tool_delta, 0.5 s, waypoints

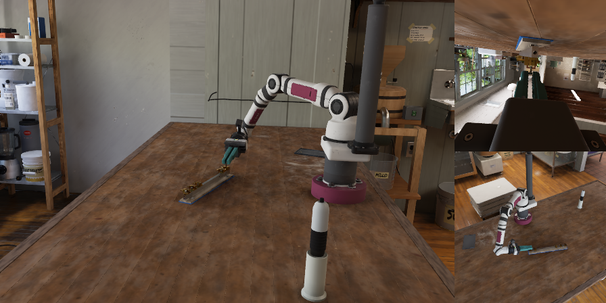R 8 411 1445, -29 25 -92, 95 0 -30, 6. Camera 470, 1 25 97, 100 -2 0

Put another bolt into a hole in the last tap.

R506500501501500499497
